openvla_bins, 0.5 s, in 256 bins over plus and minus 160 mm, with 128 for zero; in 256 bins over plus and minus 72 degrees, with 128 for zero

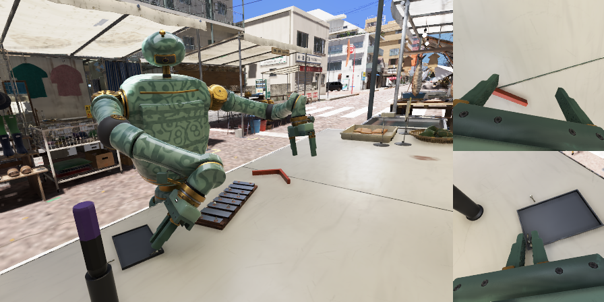R -167 217 560, -59 80 -12, -45 -20 87, 13. L 323 8 974, 17 98 8, 38 1 -93, 105. Base. Camera 374, -5 -97 -25

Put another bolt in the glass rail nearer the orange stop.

130 130 128 127 129 129 0 128 128 128 128 128 128 242 128 128 128
